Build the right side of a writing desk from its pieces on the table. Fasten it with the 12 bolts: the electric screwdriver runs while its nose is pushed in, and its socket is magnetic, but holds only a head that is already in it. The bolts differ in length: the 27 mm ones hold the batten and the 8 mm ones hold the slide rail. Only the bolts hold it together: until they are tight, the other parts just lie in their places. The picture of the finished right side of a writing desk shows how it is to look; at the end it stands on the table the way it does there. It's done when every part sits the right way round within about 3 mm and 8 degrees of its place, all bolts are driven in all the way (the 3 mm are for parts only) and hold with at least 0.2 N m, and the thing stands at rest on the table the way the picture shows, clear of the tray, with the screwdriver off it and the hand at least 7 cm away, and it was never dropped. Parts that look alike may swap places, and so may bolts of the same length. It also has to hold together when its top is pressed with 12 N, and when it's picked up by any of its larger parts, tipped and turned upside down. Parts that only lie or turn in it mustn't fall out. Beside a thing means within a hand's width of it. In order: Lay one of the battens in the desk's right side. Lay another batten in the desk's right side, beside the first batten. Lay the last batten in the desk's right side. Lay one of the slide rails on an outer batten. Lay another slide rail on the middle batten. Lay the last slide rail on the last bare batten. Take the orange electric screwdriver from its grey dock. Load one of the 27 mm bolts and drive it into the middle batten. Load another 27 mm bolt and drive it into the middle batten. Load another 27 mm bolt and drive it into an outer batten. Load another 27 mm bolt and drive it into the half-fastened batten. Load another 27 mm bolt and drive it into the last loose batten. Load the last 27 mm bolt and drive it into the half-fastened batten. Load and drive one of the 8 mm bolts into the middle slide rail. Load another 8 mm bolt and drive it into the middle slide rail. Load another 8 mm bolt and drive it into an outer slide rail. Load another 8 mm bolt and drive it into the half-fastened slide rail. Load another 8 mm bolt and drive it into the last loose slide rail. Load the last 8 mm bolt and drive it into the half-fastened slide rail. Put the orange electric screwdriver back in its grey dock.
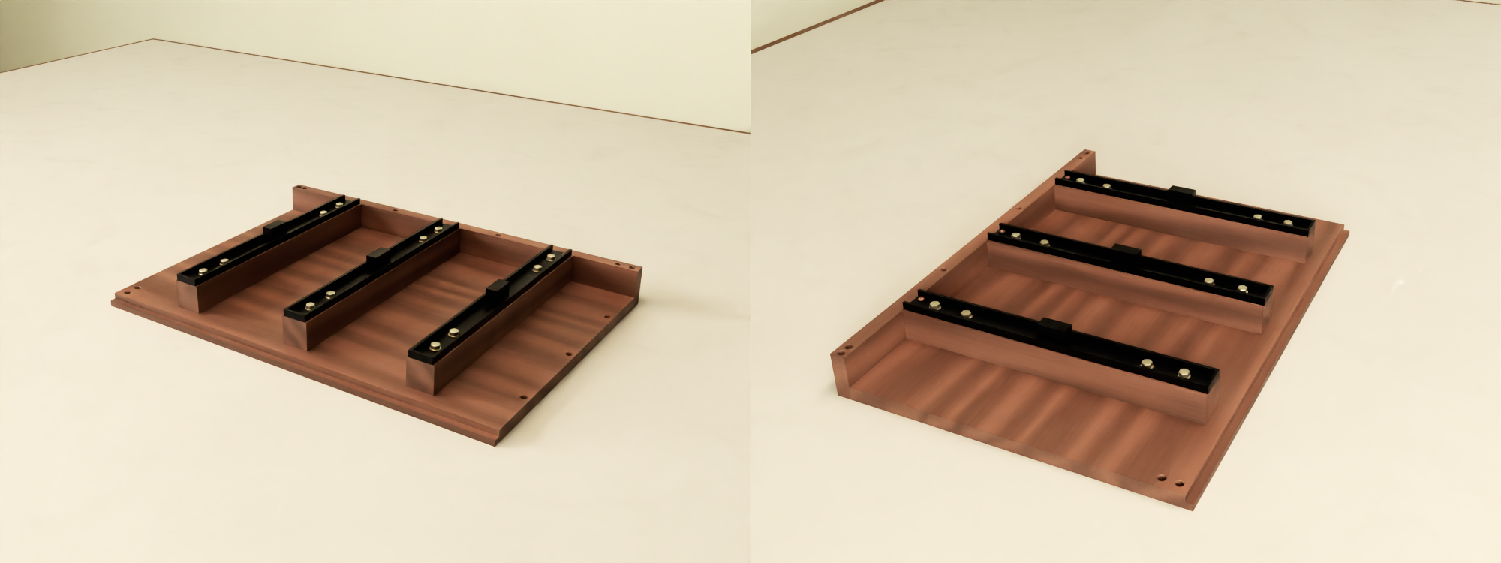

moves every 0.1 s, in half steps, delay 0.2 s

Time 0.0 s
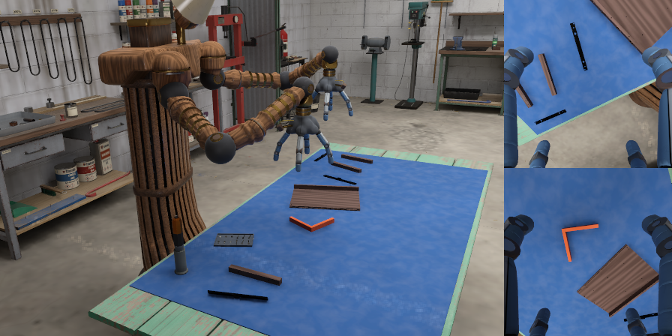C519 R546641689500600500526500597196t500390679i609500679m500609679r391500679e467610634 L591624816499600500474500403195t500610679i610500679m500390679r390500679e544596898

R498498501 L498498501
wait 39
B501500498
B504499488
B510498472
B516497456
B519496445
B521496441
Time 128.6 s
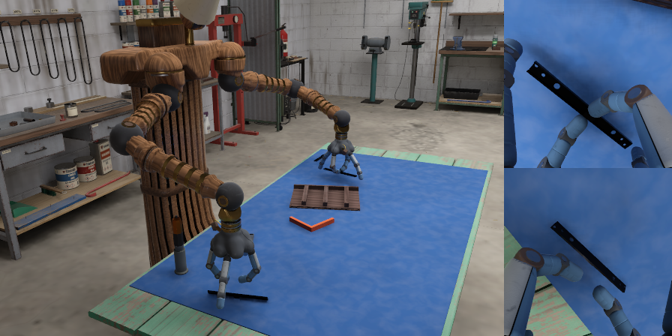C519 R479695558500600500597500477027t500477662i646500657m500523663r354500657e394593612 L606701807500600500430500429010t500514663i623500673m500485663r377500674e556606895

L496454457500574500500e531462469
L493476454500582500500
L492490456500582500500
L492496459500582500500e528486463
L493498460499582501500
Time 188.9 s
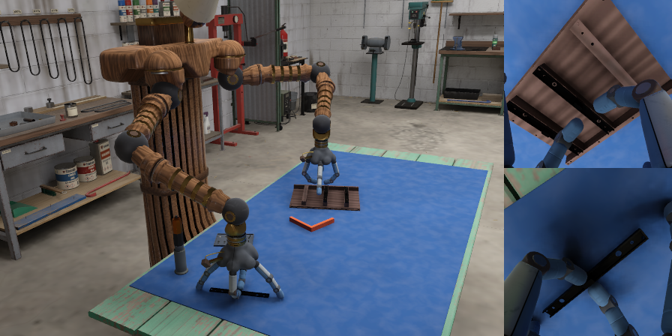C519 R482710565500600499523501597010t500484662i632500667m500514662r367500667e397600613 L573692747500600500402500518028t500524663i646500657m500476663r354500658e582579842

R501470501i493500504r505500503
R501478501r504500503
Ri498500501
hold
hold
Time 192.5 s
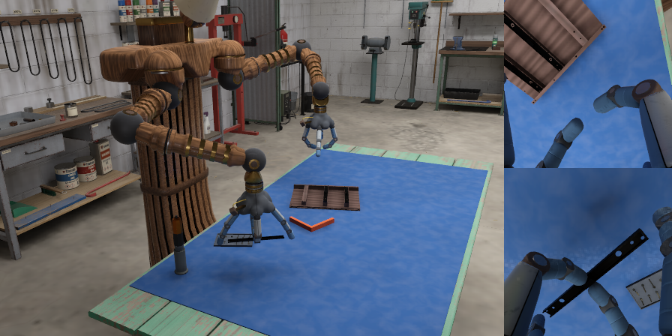C519 R498684606500600499487500599010t500485662i622500674m500514663r378500674e397584611 L577661790500600500402500519028t500524663i646500657m500476663r354500658e562553887

R539496598503476500500e557504499 L504456586
R536498598503476500500r500500501 L506458582e437476553
R533500597501476499500e561506501 L510464573e443508550
R533502600501476499500 L508476553e462534541
R536496598500476500500 L506482533
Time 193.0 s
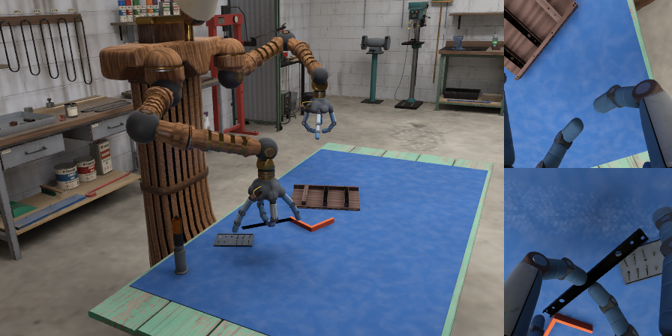C519 R509683633500600500465500594010t500485662i622500674m500514663r377500673e411584611 L580648814500600500402500519028t500524663i646500657m500476663r354500658e543543906

R536500600501476501500 L501494513
R533500600503476500500r500500499e579510514 L499496501
R533498597501476499500 Le506506497
R533496595501476499500 L496498498500500500500
R535498596501476499500t500502499e585510524
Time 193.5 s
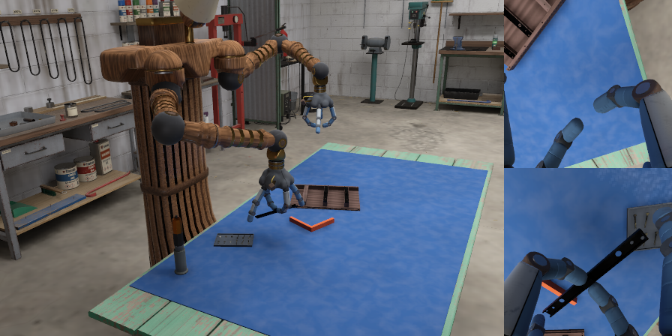C519 R519684662499600500444499583010t500485662i622500674m500514663r378500674e430586613 L581644822500600500402500519028t500524663i646500657m500476663r354500657e536546912

R536500595501476499500 Le507498496
R536504595500476500500r500500501
R536504592500476500500t500503498
R535508593501476499500
R536502595501476499500r501500500
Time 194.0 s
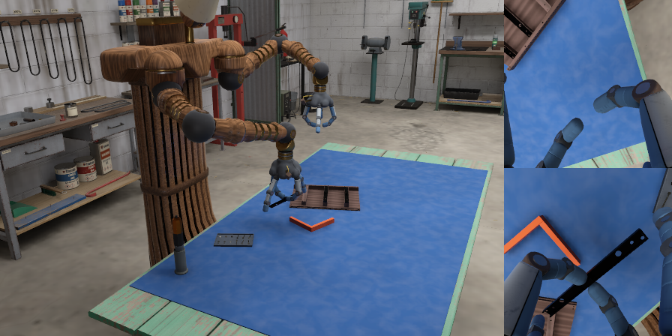C519 R528683686500600500428500569010t500484663i622500674m500514662r378500673e455587620 L581643822500600500402500519028t500524663i646500657m500476663r354500657e536547912

R535498596501478499500
R533494597500476497500e581504558 L497498500
R533494597500476497500
R535494596501476499500
R533492595501476499500e571502570
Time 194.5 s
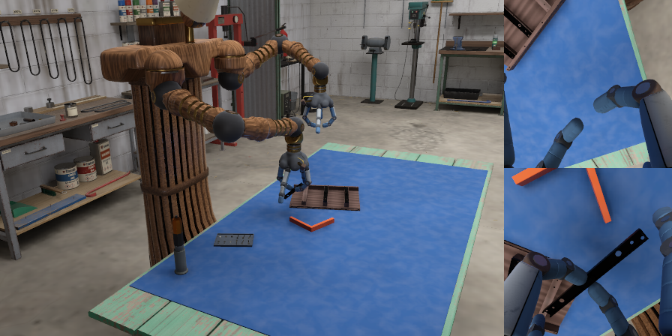C519 R540685715500600500412500548010t500485663i622500674m500514662r378500674e478591635 L581644822500600500402500519028t500524663i646500657m500476663r354500657e536547912

R532492593501476499500
R532500590501478499500
R528512583501480499500e554514570
R520532560500484497500
R510550534500490497500
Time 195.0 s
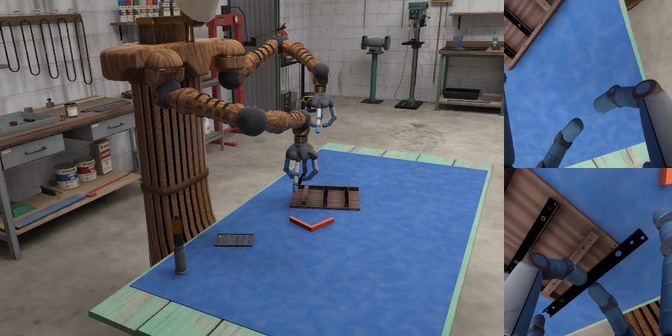C519 R549683739499600500404499529010t500485663i622500674m500514662r378500674e497592654 L581644822499600500402499519028t500524663i646500657m500476663r354500657e536547912

R502550514m500496498
R498538504
R497518500
hold
hold
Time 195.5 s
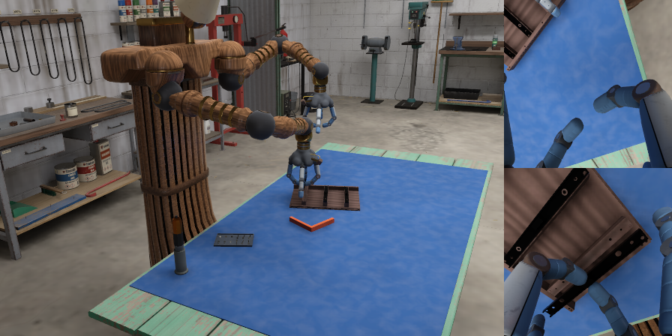C519 R553695752500600500402500519010t500485662i622500674m500514663r378500674e503599664 L581644822500600500402500519028t500524663i646500657m500476663r354500657e536547912

Rm500495497
hold
Rt500503498
hold
hold
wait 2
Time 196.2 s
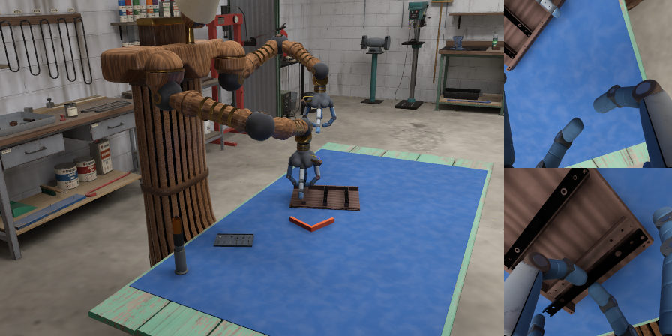C519 R553696752500600500402500519010t500485663i622500674m500514663r378500674e503600664 L581644822500600500402500519028t500524663i646500657m500476663r354500657e536548912

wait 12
R500502497
R503510494
R506518495e501506507
R506522495
R504522496
R500520497
R499512499
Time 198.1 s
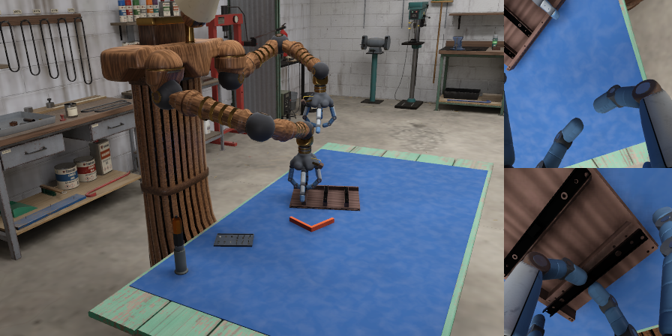C519 R555700751500600500402500519010t500485663i622500674m500514663r378500674e503601664 L581644822500600500402500519028t500524663i646500657m500476663r354500657e536547912

R499506499
hold
R499500499
hold
hold
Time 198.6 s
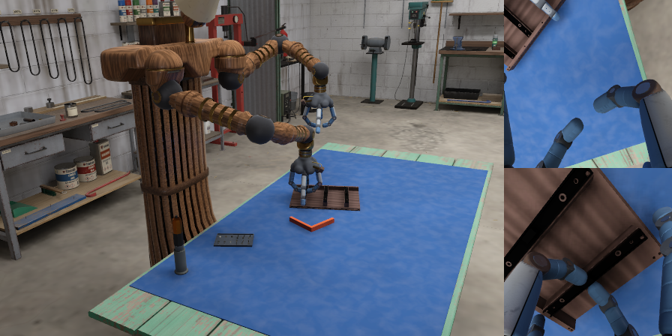C519 R555703750500600500402500519010t500485663i622500674m500514663r378500674e502603665 L581644822500600500402500519028t500524663i646500657m500476663r354500657e536547912

R497500497
R496500498
R494500500
hold
R496500498
hold
R497500500
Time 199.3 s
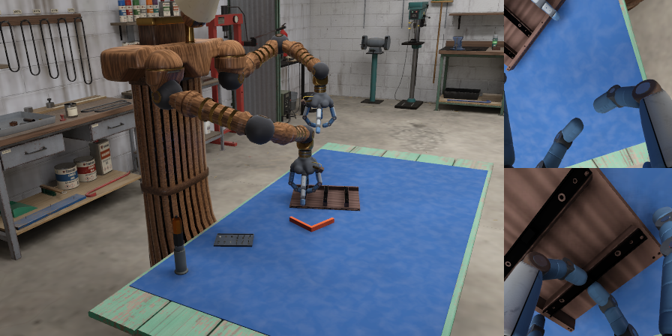C519 R555703750500600500402500519009t500485663i622500674m500514663r378500674e502603665 L581644822500600500402500519028t500524663i646500657m500476663r354500657e536547912

hold
R500502500
hold
hold
R497500500
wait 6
Rt500501499m500498499
Rt500499500m500501500
hold
Rt500498500m500503500
Rt500497500m500503500
Rt500495500i502500499m500506500r498500499
Rt500494500i512500493m500508500r488500493
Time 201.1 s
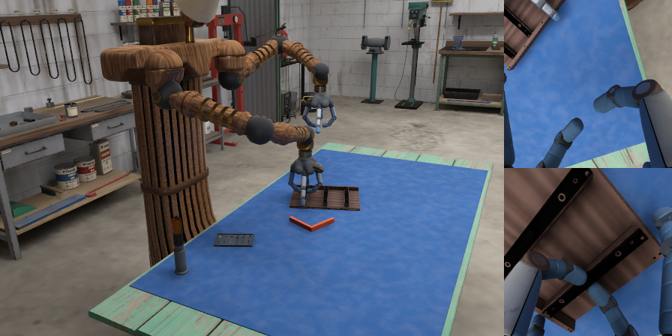C519 R555704750500600500402500519011t500484662i622500674m500515662r378500674e502604665 L581644822500600500402500519028t500524663i646500657m500476663r354500657e536547912

Rt500495501i516500490r482500489
Ri516500489m500504501r483500488
Ri512500491r489500491
Ri508500493
Ri505500496r492500492
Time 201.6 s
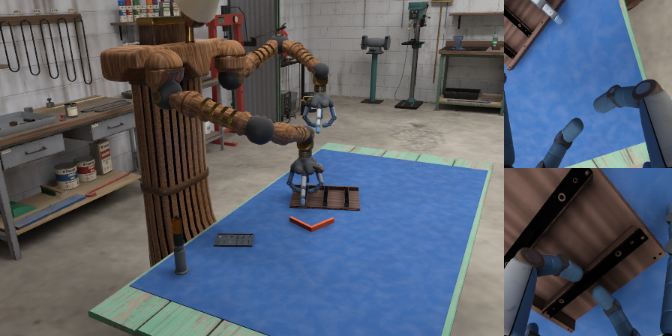C519 R555704750500600500402500519027t500477663i637500665m500523662r360500663e502604665 L581644822500600500402500519028t500524663i646500657m500476663r354500657e536547912

Rr491500492
hold
R497492500r495500496
R496482498r496500497
R499474499i500500499r499500499
